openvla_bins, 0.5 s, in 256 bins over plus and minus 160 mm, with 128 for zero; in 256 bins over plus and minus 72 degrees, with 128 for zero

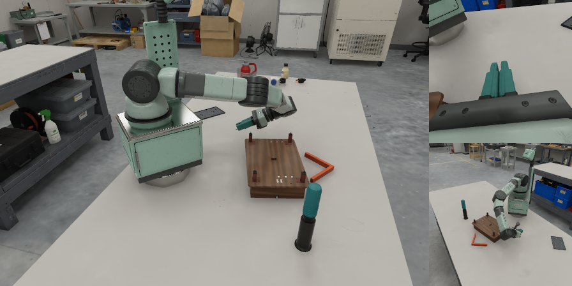R 114 -76 1325, -90 37 25, 2 -52 85, 6. Camera 697, -2 -85 -52

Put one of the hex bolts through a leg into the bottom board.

181 142 56 125 155 105 0
